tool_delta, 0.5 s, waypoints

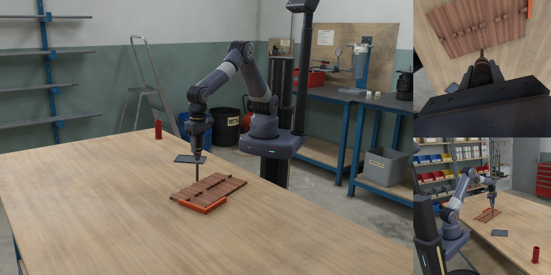R -37 495 1429, -1 100 0, -61 0 -79, 36. Base. Camera 660, 0 30 95, 100 0 0

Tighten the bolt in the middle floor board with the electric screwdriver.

R501500505500500500465 B500500500
